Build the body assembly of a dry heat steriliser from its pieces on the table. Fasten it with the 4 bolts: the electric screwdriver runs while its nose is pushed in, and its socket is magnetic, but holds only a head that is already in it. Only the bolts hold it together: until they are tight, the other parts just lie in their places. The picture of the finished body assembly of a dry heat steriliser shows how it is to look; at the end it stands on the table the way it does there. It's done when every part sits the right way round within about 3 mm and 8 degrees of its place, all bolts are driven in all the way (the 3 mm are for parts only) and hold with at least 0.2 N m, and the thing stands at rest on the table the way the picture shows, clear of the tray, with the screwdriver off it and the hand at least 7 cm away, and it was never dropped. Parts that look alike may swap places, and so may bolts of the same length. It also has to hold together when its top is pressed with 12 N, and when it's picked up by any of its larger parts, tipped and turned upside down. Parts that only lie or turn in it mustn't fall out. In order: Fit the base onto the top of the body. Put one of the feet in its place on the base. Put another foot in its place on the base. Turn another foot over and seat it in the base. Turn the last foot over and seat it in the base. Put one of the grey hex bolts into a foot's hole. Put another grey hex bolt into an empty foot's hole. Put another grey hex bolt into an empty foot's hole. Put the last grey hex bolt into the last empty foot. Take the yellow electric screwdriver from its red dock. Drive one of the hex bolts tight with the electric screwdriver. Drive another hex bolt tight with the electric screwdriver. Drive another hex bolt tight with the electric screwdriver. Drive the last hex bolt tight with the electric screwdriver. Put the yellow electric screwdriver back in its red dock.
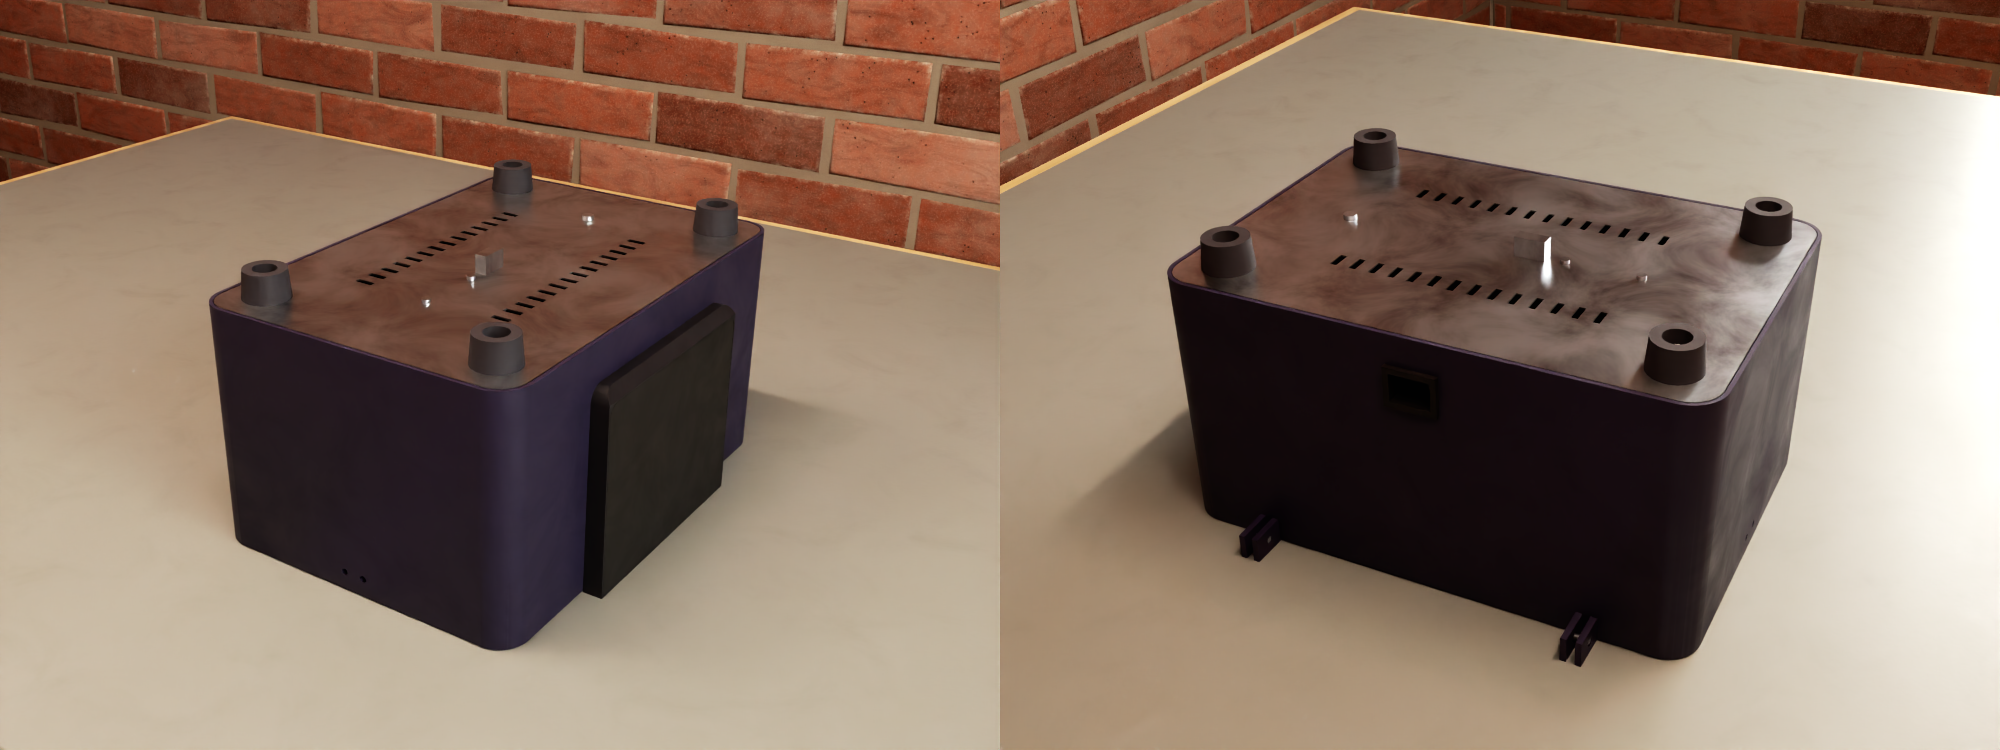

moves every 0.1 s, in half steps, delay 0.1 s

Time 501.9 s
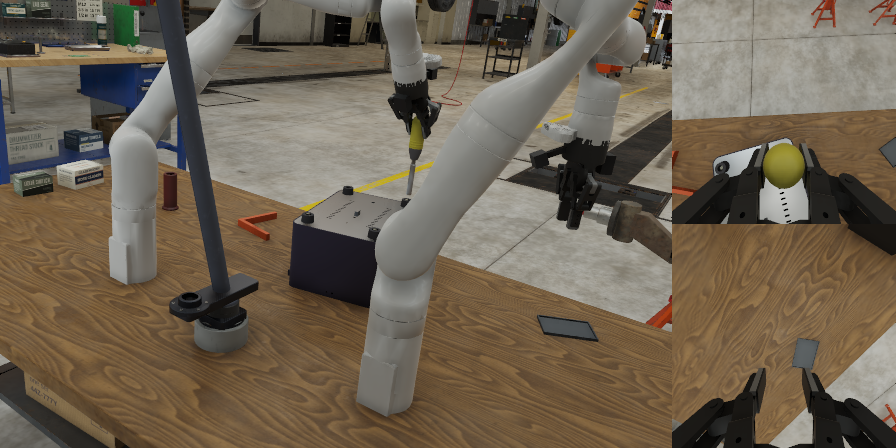C520 R619583518500600500495500600041e580486452 L558566608531586540579500438034e455494585

hold
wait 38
L500504500
L497508500
L496512502
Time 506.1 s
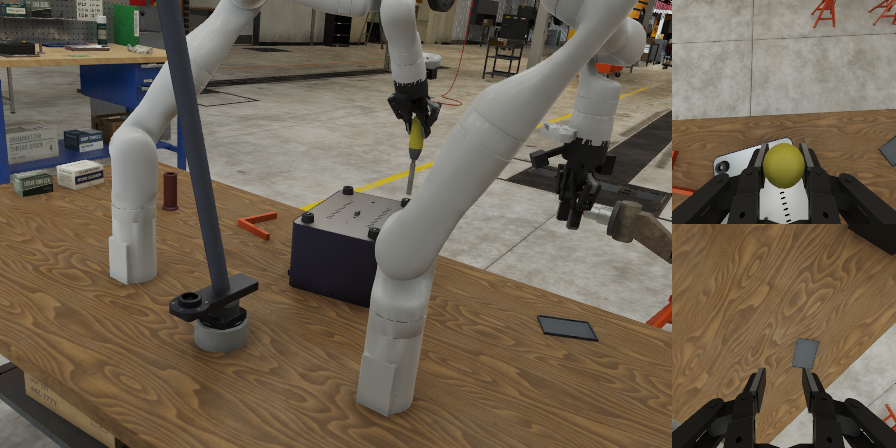C520 R619583518500600500495500600041e580486452 L558567609531586540579500439034e455494585

L496512502
L499510501
L500508500
L500506500
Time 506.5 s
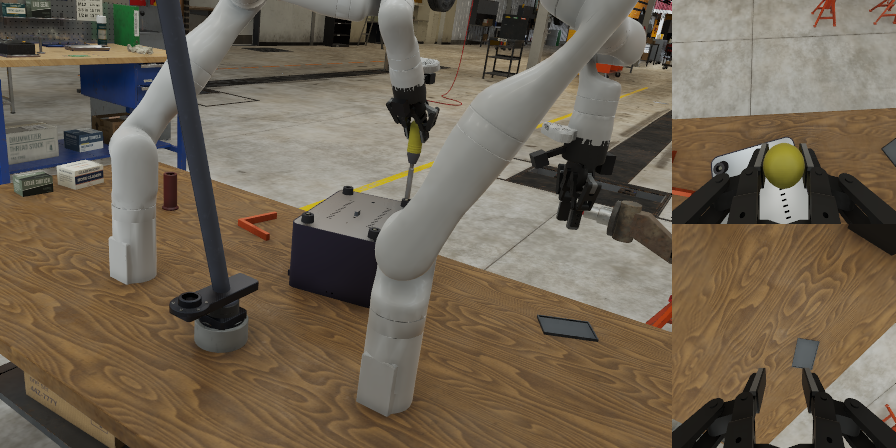C520 R619583518500600500495500600041e580486452 L558569609531586540579500439034e454494585

hold
hold
L500502500
hold
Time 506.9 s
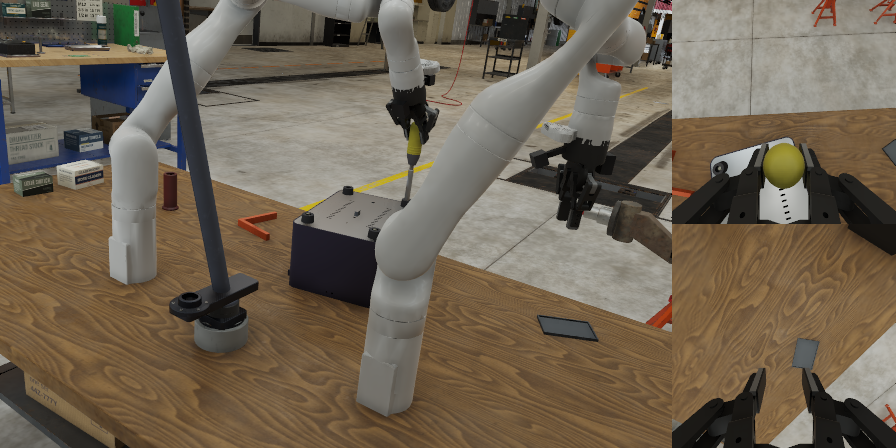C520 R619583518500600500495500600041e580486452 L558570609531586540579500439034e454494585

L500504500
hold
L500506500
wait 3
L500508500
hold
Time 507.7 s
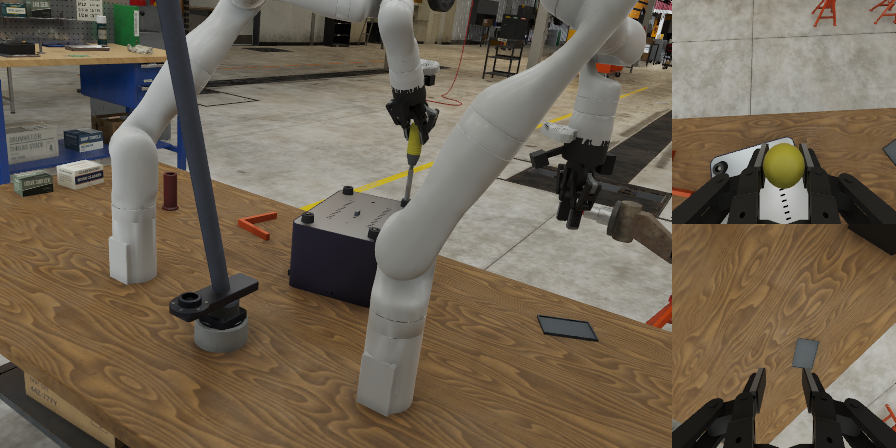C520 R619583518500600500495500600041e580486452 L558570609531586540579500439034e454494585

hold
L500508500
hold
L500510500
L501510501
L501512501
hold
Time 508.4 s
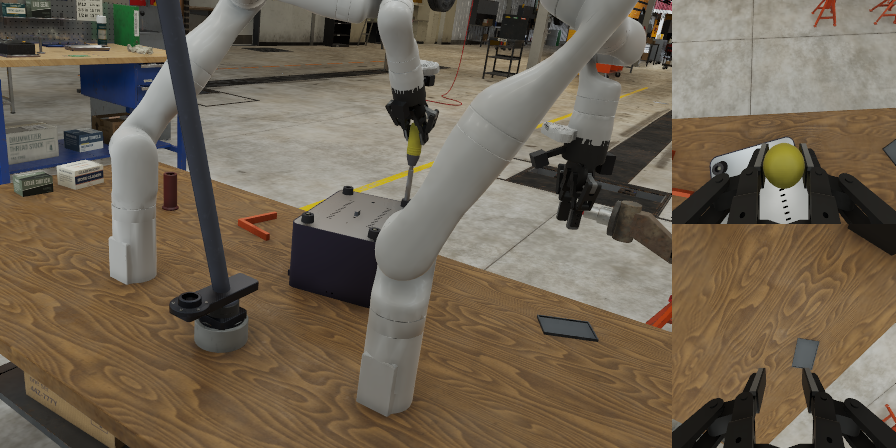C520 R619583518500600500495500600041e580486452 L558570609531586540579500439034e455494585

L501512499
L501512499
hold
hold
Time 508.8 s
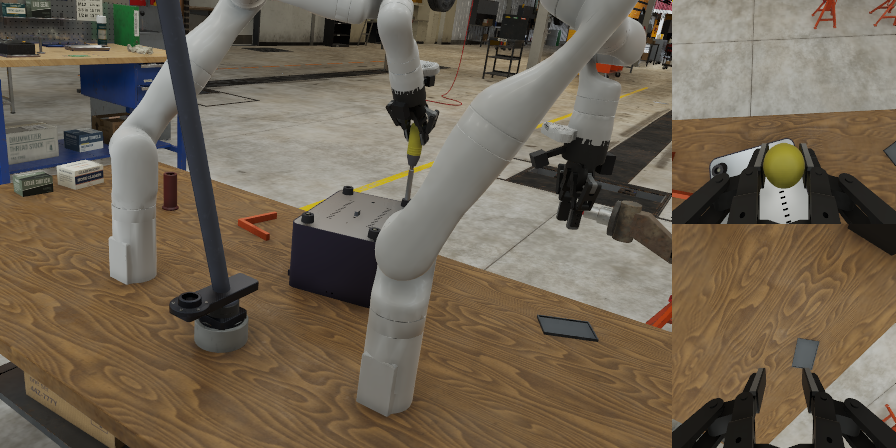C520 R619583518500600500495500600041e580486452 L558570609532586541579500439034e454494585

hold
L499514499
hold
hold
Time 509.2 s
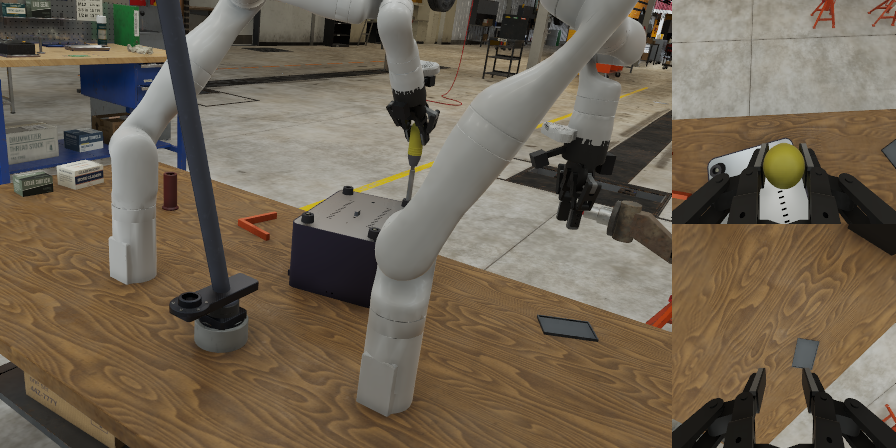C520 R619583518500600500495500600041e580486452 L558570609532586540579499439034e454494585

L497514500
L497514500
L496514502499500504500
hold
